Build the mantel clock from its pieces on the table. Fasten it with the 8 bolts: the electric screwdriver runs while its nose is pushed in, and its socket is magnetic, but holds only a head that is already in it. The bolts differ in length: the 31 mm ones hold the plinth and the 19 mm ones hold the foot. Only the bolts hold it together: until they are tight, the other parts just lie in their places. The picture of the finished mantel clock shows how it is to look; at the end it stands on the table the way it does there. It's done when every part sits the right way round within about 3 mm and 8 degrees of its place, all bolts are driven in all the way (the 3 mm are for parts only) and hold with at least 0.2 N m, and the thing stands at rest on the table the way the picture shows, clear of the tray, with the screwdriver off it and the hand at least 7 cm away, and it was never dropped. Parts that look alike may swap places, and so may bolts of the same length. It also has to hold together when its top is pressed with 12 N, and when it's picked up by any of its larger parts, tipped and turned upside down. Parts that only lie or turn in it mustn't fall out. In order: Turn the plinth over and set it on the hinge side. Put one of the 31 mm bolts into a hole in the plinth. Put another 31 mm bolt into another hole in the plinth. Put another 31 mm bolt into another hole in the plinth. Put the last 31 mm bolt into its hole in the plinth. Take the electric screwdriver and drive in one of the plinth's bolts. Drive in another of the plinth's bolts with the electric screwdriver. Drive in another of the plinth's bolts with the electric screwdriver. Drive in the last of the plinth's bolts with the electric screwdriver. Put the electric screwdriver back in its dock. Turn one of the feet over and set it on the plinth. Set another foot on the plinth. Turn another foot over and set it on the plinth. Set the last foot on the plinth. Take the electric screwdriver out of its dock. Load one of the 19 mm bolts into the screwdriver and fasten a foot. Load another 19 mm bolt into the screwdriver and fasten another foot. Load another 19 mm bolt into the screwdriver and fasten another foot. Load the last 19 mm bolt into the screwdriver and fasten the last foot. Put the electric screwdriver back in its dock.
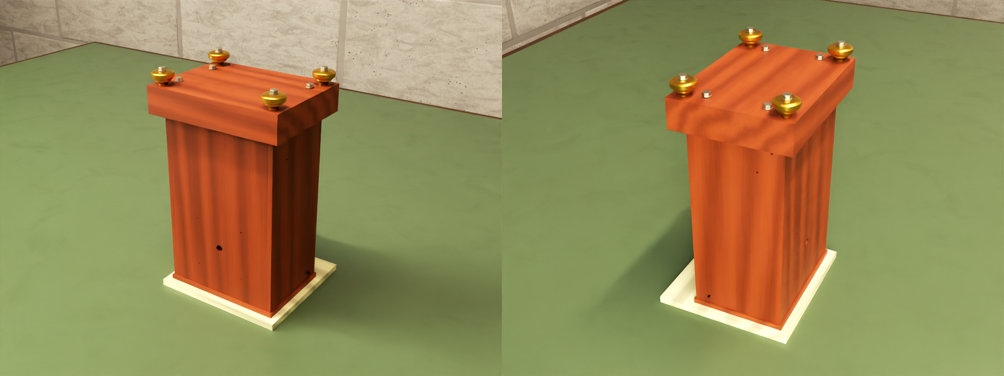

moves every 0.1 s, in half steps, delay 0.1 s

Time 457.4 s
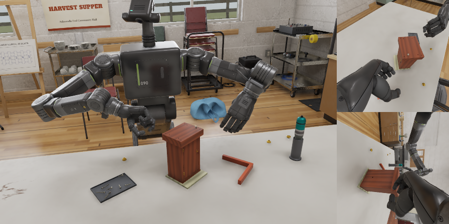C524 R474622468546572447583487554005t518532606i518562608m507543574r490540566l479539559e366605511 L551615476474581552550466579044t515482624i521424625m504424625r487423622l472421609e599596538

R421546457541520525500t500498500
R423546454539520525500i500501500
R426548451536520523500t500499500
R429554450534518522500e514490480
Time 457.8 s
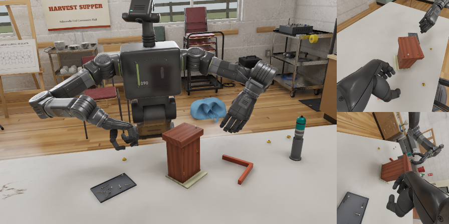C524 R454634458522593470593490535008t518530606i518563608m507543574r490540566l479539559e365602510 L551615476474581552550466579044t515482624i521424625m504424625r487423622l472421609e599596538

R432558452532518521500
R434562453530516520500
R441566461525514517500
R453566474520510514500
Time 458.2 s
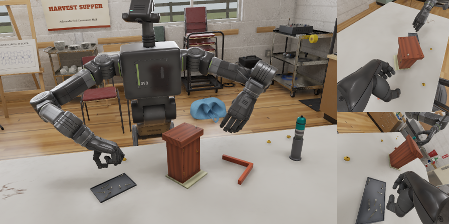C524 R440646449507599489597496522008t518530606i518564608m507543574r490540566l479539559e368602507 L551615476474581552550466579044t515482624i521424625m504424625r487423622l472421609e599596538

R469560491513506509500
R484548505506504505500
R494532512
R496518512
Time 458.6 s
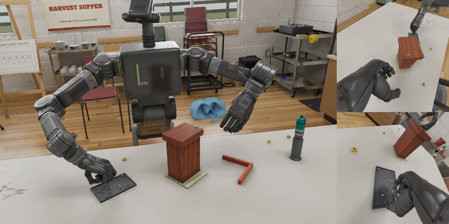C524 R433659446500600500599500517008t518530606i518564608m507543574r490540566l479539559e372605505 L551615476474581552550466579044t515482624i521424625m504424625r487423622l472421609e599596538

R499508506
hold
hold
hold
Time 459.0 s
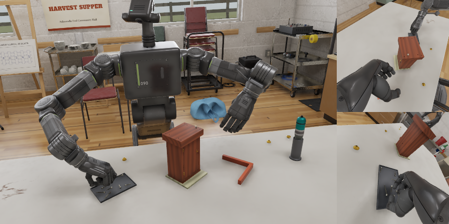C524 R432662448499600500599501517008t518530606i518564608m507543574r490540566l479539559e371606506 L551615476474581552550466579044t515482624i521424625m504424625r487423622l472421609e599596538

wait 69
R499498502
R500502504
R500506509
R499512515
R499516515503498499500
